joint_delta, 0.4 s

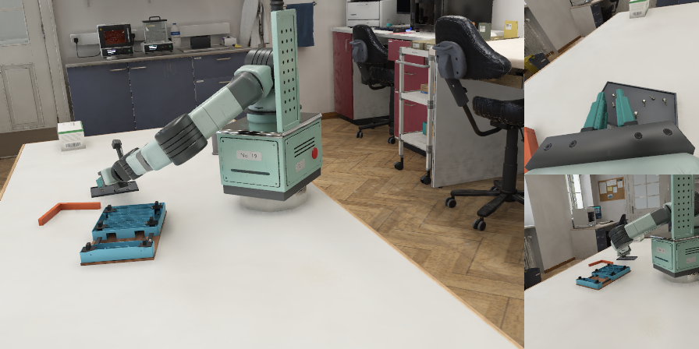R joints -83 107 -63 106 0 -15 -70, 543 123 799, 87 -26 -42, -29 -96 0, 20. Camera -783 1411 1347, 48 -83 -30, -87 -48 -6

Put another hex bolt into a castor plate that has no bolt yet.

R500507502496504502503500
